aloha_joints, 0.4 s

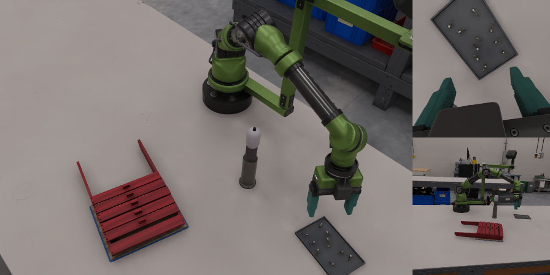R joints -55 47 30 74 -48 69 18, 168 524 89, 8 11 -99, 79 -61 -1, 80. Camera 744 731 910, -45 -51 -73, -75 67 0
[-0.965, 0.822, 0.532, 1.283, -0.844, 1.212, 0.319, 0.85]

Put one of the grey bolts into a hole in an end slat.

[-0.979, 0.860, 0.521, 1.255, -0.896, 1.235, 0.636, 0.15]
